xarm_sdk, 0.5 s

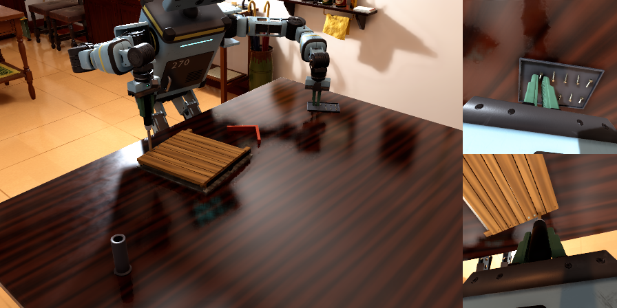R 516 -449 208, 1 -1 -100, 17 -99 1, 29. L 547 412 17, 0 0 -100, 77 64 0, 9. Base. Camera 1921 -1150 920, -69 53 -50, 61 79 0
right.set_servo_cartesian([515.7, -448.7, 207.6, 179.4, -0.2, 9.8])
right.set_gripper_position(226)
left.set_servo_cartesian([546.8, 411.7, 17.4, 180.0, 0.2, 129.6])
left.set_gripper_position(66)
base.move(0.0, 0.0, 0.0)

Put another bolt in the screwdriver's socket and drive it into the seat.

right.set_servo_cartesian([515.7, -448.8, 201.5, 179.7, -0.4, 9.8])
right.set_gripper_position(0)
left.set_servo_cartesian([547.0, 411.0, 13.1, 180.0, 0.1, 129.5])
left.set_gripper_position(72)
base.move(0.0, 0.1, 0.0)
